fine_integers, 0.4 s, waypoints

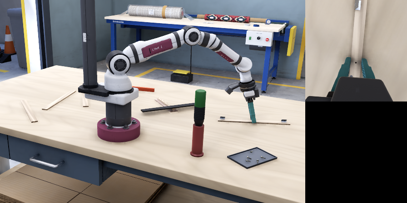R 388 -448 17, 9 -24 -97, -93 -36 0, 26. Camera -1171 -719 600, 85 42 -32, 44 -90 2
38814,-44849,1659,24577,-16777,3190,2568

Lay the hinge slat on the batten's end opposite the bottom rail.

38939,-44161,4462,24576,-16775,3192,0
